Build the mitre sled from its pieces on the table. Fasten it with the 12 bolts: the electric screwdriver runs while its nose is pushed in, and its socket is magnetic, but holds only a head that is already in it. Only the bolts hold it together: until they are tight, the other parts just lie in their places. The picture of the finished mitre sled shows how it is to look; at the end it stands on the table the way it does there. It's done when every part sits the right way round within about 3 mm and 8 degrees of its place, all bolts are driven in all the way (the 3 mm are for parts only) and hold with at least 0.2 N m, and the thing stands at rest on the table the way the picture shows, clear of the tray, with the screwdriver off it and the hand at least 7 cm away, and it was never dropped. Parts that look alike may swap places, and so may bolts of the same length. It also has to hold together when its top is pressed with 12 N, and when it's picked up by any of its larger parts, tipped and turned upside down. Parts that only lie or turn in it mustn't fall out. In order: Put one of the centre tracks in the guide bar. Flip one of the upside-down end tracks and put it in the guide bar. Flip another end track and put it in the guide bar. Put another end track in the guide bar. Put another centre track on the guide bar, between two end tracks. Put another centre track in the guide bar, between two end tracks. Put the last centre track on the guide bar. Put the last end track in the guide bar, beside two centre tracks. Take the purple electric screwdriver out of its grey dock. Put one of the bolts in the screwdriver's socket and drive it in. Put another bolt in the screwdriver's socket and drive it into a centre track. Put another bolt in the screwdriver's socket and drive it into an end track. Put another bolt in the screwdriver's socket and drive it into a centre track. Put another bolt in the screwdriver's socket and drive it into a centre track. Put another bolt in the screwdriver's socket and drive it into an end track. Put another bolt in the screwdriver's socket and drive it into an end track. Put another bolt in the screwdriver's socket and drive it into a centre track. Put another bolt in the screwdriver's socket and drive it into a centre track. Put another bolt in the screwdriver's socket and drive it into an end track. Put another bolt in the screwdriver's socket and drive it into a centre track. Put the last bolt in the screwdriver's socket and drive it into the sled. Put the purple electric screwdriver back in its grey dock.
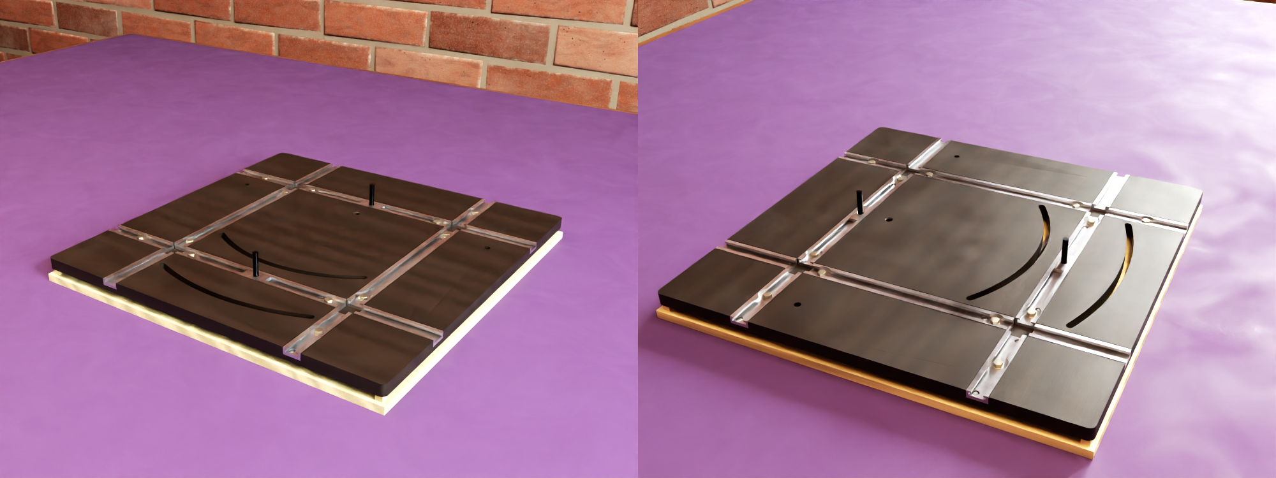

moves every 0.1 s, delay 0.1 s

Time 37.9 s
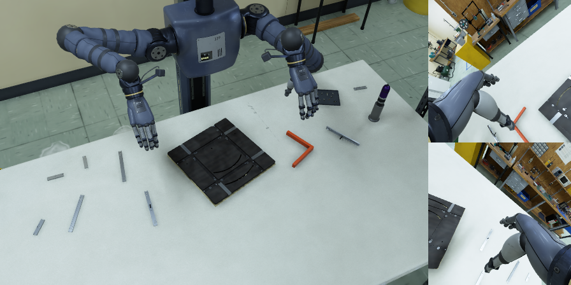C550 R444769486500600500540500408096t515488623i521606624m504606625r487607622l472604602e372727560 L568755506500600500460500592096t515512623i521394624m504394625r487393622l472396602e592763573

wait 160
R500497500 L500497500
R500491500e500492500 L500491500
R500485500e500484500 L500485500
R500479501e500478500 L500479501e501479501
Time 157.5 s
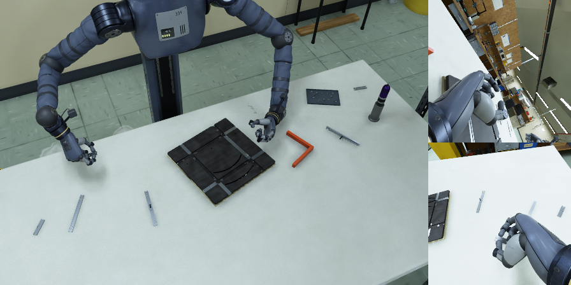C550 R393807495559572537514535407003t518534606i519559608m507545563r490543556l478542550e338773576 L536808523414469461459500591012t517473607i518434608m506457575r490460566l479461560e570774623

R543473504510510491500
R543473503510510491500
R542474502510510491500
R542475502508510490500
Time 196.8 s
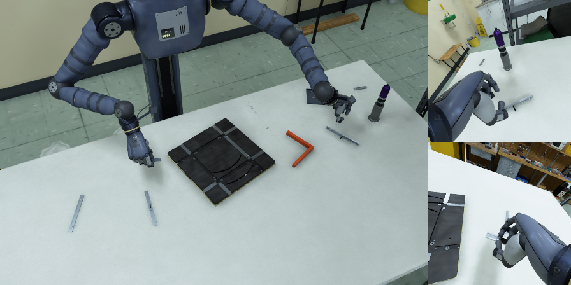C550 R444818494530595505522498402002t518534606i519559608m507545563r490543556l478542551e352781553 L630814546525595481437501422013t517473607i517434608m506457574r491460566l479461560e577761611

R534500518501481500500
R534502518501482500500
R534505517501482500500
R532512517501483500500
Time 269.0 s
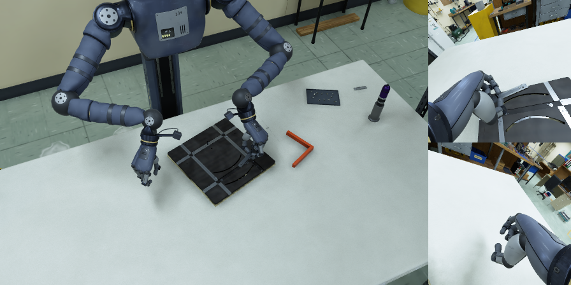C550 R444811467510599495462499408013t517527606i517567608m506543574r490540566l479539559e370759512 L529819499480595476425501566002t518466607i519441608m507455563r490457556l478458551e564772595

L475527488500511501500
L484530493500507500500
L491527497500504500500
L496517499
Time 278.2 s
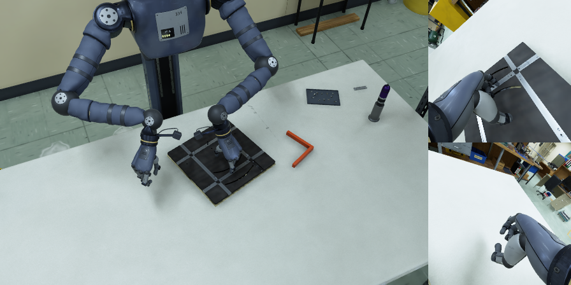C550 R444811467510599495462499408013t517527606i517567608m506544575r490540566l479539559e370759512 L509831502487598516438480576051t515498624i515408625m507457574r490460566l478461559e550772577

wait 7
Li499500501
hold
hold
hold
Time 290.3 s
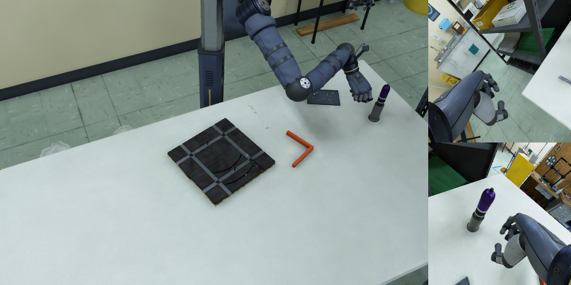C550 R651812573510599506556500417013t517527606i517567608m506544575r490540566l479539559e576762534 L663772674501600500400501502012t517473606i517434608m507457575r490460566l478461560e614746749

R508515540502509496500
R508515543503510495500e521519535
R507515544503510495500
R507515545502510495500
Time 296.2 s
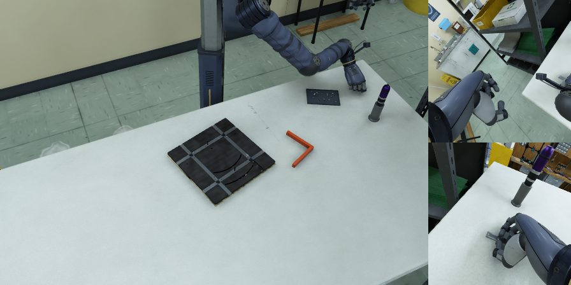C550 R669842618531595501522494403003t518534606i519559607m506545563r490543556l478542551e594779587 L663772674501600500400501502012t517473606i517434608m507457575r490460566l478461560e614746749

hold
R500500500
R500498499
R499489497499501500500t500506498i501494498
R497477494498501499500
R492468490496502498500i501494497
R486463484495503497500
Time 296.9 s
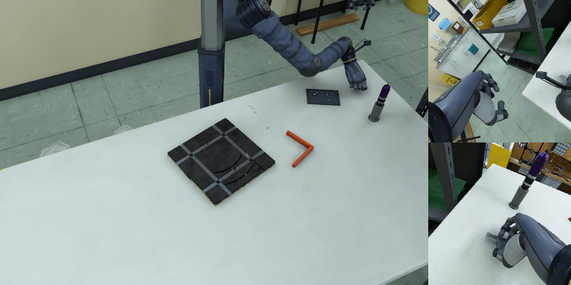C550 R668835616532595499521492403003t518534606i519559608m506545563r490543556l478542551e594778582 L663772674501600500400501502012t517473606i517434608m507457575r490460566l478461560e614746749

R481463478493504495500e498496472
R479466472492505494500t501507497
R480477475492505495500
R484490484495503496500e480517494
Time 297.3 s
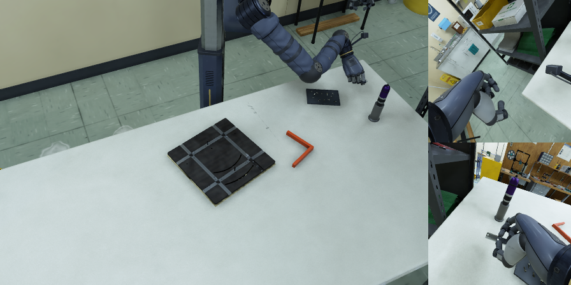C550 R661820605539591487514480403003t518534606i519559608m506545563r490543556l478542551e592777570 L663772674501600500400501502012t517473606i517434608m507457575r490460566l478461560e614746749

R486498486495503497500e463536509
R485499483495504497500e461535512
R482499481495505496500e466526507
R475500474493507494500e462524502
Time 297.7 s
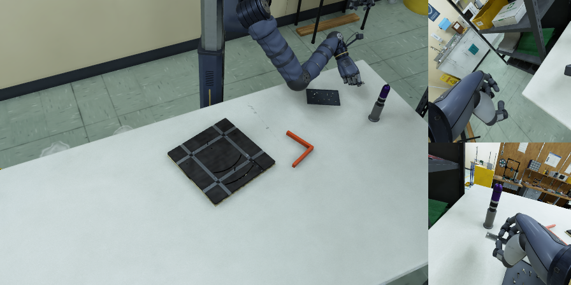C550 R654818598542588479508474404003t518534607i519559608m506545563r490543556l478542551e577790573 L663772674501600499400501502012t517473606i517434608m507457575r490460566l478461560e614746749

R467500466492509492500e455524499
R463498465493510492500e452521498
R461495467494511492500e453517498
R460495467496511492500e454513498
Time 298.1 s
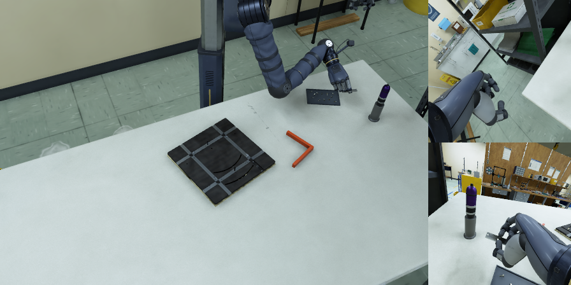C550 R641817584547581466493465407002t518534607i519559608m506545563r490543556l478542551e558799572 L663772674501600500400501502012t517473606i517434608m507457575r490460566l478461560e614746749

R460497467498511493500e451511501
R460501468500511494500e448509509
R460503469502511495500e448507515
R460505470503511496500e449505520
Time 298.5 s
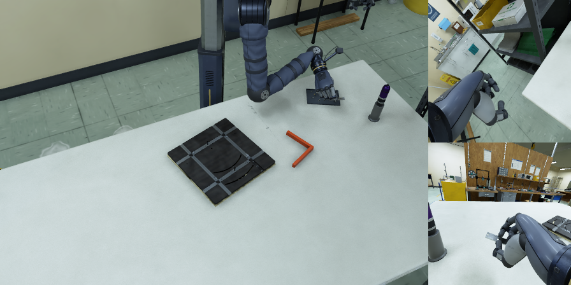C550 R623816569549576457475466410002t518534607i519559608m506545563r490543556l478542551e535802574 L663772674501600500400501502012t517473606i517434608m507457575r490460566l478461560e614746749

R460505471504511496500e452501521
R459505470505511497500
R459504469506511498500
R459502468506510499500e464492500
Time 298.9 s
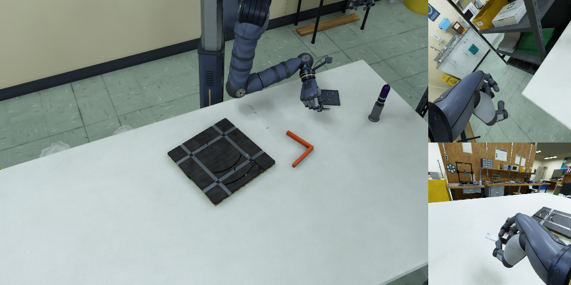C550 R606818556545577455459474413002t518534607i519559608m506545563r490543556l478542551e516801578 L663772674501600499400501502012t517473606i517434608m507457575r490460566l478461560e614746749

R460500468507509500500e465492509
R460499469507509500500
R460499469507510500500
R460500467508509501500
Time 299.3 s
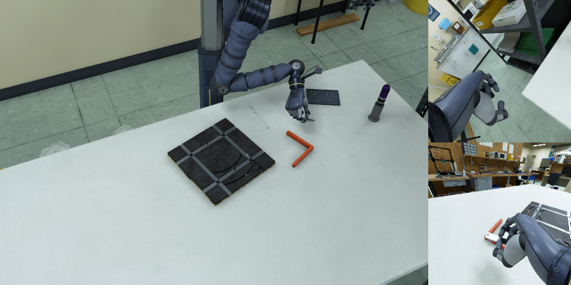C550 R588818542540581458447483417002t518535607i519559608m506545563r490543556l478542551e502797579 L663772674501600500400501502012t517473606i517434608m507457575r490460566l478461560e614746749

R460500466508509502500e474486493
R459499466508509502500
R459498466508508502500
R461499466508508503500e481486494
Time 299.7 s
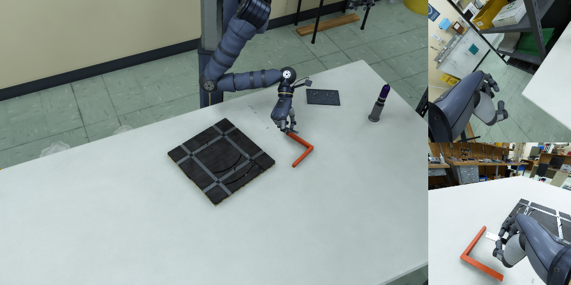C550 R570818527533587464437492423002t518535607i519559608m506545563r490543556l478542551e491790577 L663772674501600500400501502012t517473606i517434608m507457575r490460566l478461560e614746749

R462501467508508503500
R462506467507508504500
R462513468507507504500e488490495
R466520470506506503500
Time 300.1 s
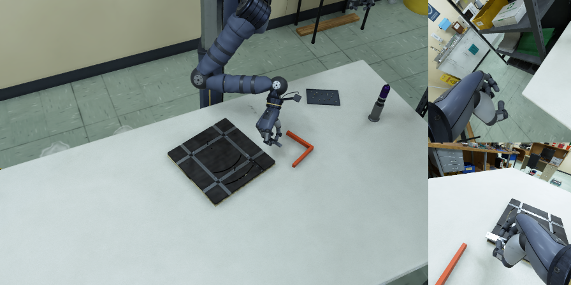C550 R553820513525592471428498430002t518535607i519559608m506545563r490543556l478542551e484785575 L663772674501600500400501502012t517473606i517434608m507457575r490460566l478461560e614746749

R471524474505505503500
R480524482504504502500e498498497
R488522490502503501500
R495516496
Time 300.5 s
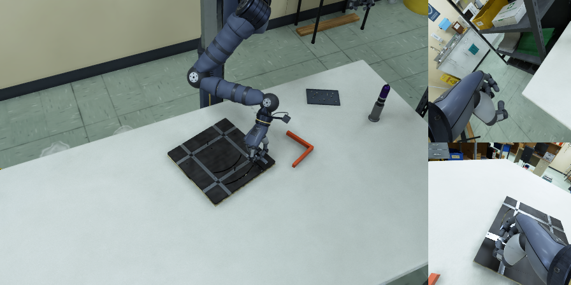C550 R542830503521595477424501435002t518535607i519559608m506545563r490543556l478542551e483784574 L663772674501600500400501502012t517473606i517434608m507457575r490460566l478461560e614746749

R499509500
hold
R501501501
hold
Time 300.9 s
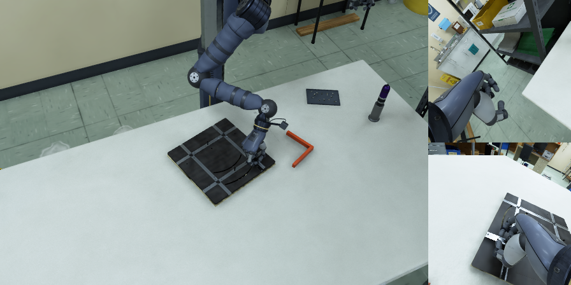C550 R541834503520595477424500436002t518535607i519559608m506545563r490543556l478542551e484785575 L663772674501600500400501502012t517473606i517434608m507457575r490460566l478461560e614746749

R500500500
hold
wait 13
Rt501506497i500495498
R500501500500500499500t500503499i500498499
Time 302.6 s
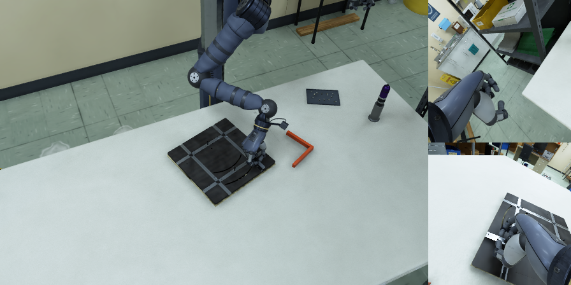C550 R542834503520595477424500436002t518535607i519559608m506545563r490543556l478542551e484785575 L663772674501600500400501502012t517473606i517434608m507457575r490460566l478461560e614746749

R501502500500500497500t500501500i500499500
R501504500500500496500
R501506500500500495500
R501506500500501495500
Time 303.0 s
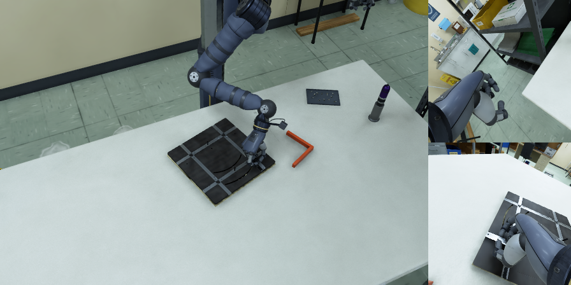C550 R542835503524594477424504436002t518534607i518559608m506545563r490543556l478542551e483785577 L663772674501600500400501502012t517473606i517434608m507457575r490460566l478461560e614746749

R500504500
R500502499500500499500
R499502499
R499502498499500500500
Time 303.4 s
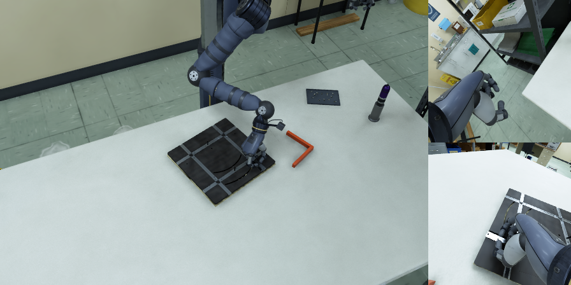C550 R542836503528593477423507436002t518534607i518559608m506545563r490543556l478542551e483785578 L663772674501600500400501502012t517473606i517434608m507457575r490460566l478461560e614746749

R498502498i501499499
R498502498
R497503498500500501500
R497503498499500502500
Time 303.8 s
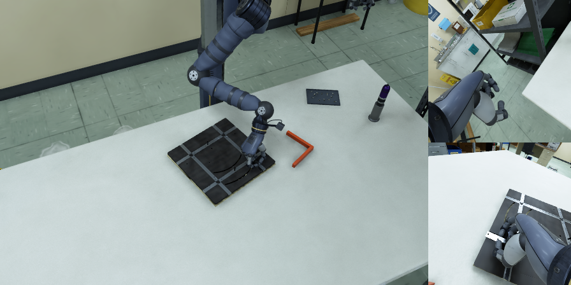C550 R542837502528593476423506436002t518534606i519559607m506545563r490543556l478542551e483785578 L663772674501600500400501502012t517473606i517434608m507457575r490460566l478461560e614746749

R498503499499500502500e499498497
R499503499498500503500
R499503500497500504500t499501500
R500503500498500503500i500498500
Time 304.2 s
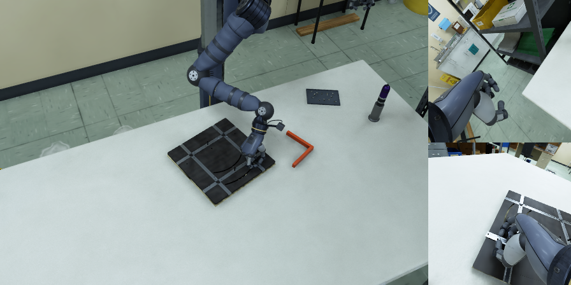C550 R541837502525593473424502436002t519535606i519559608m506545563r490543556l478542551e483785577 L663772674501600499400501502012t517473606i517434608m507457575r490460566l478461560e614746749

R500504500499500502500t498499501i499500500
R500503501t498495502i499504499
R501503501500500501500t498493503
Rt498492503
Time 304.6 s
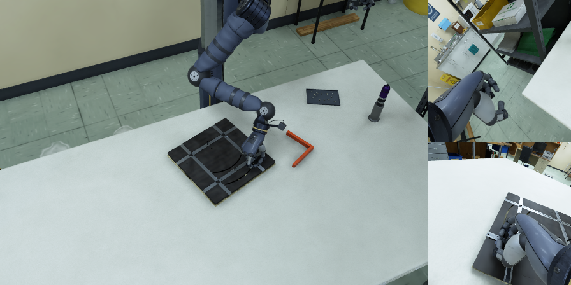C550 R542837502523593471423499436004t518534606i518561607m506545563r490543556l478542551e484785577 L663772674501600500400501502012t517473606i517434608m507457575r490460566l478461560e614746749

Rt500496501i500502500m500500502r500499502l500499501
Ri500501501l500499502
Rm500499502r500499502
Rm500499502r500499502l501500502
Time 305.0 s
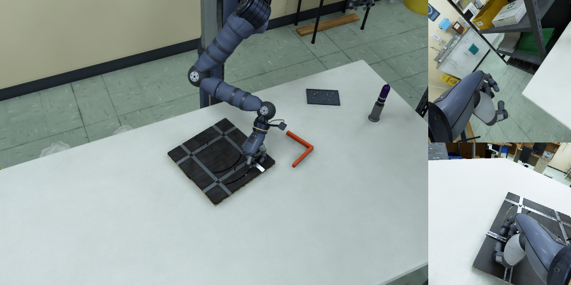C550 R542837502523593471424499435010t518529606i518564607m506545565r490542557l478541552e484785577 L663772674501600500400501502012t517473606i517434608m507457575r490460566l478461560e614746749

R499503499501500499500m500499503r500499502l501499502
R500503499t500501500m500500503r500499502
R500503500
Rt499501500m500500502r500500502l500500502
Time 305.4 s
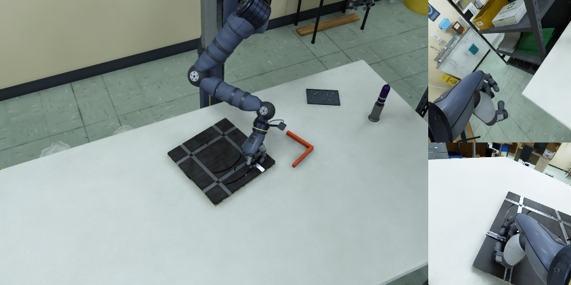C550 R542837502524593472424500435009t518529606i518564607m506544568r490541560l479540554e484785577 L663772674501600499400501502012t517473606i517434608m507457575r490460566l478461560e614746749

Rm500500502r500500502l500500502
Rt499500501
Ri499500500m500500501r500500501
Rm500500501
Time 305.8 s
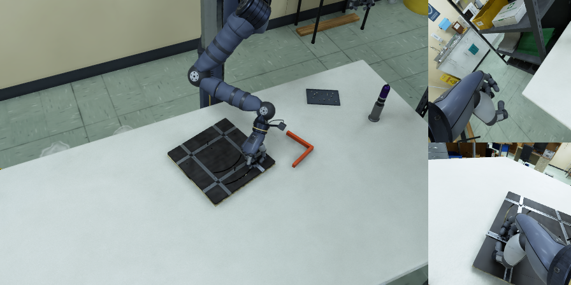C550 R542837502523593472424500435009t518530606i518564607m506544570r490541562l478540556e484785577 L663772674501600499400501502012t517473606i517433608m507457575r490460566l478461560e614746749

R500502500i499501501r500500501
R500500500
R500496499m500500501l500500501
R501488499501500500500
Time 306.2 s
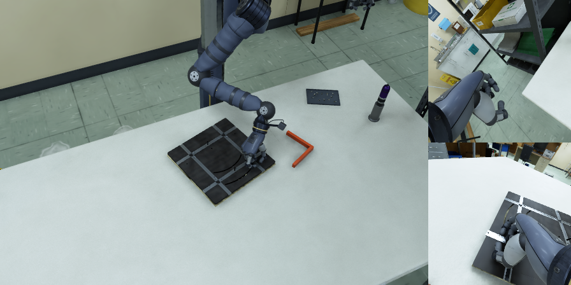C550 R542837502523593472424500436009t517530607i518564608m507544571r490541563l478540556e483785577 L663772674501600500400501502012t517473606i517434608m507457575r490460566l478461560e614746749

R503482501503500501500t499493500i499507499m500500502r500499502l500499502
R505481504507500502500t498485503i498515501m500500502e502497486
R508485506512499502500t498484509i498522513m500500502r500499502l500499502
R509491508515498502500t499482515i499521517m500500502
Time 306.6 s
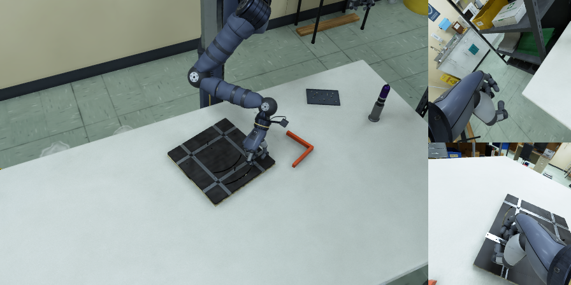C550 R543830504522595479424503436024t516520609i516575609m506544573r490540565l478539558e484784572 L663772674501600500400501502012t517473606i517434608m507457575r490460566l478461560e614746749

R510495510517498503500t500484514r500500501
R510495511518498504500t502489508i500505505
R509495510516498503500t501495503
R506496507512499502500
